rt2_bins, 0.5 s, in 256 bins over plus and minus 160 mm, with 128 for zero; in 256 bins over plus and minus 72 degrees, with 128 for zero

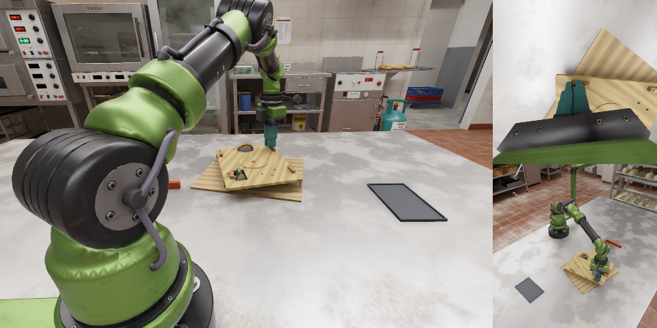R 529 -220 58, 0 -1 -100, -89 -45 0, 6. Camera -174 -122 314, 90 -2 -43, -3 -100 -1

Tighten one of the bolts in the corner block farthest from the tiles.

0 130 128 127 128 128 70 238
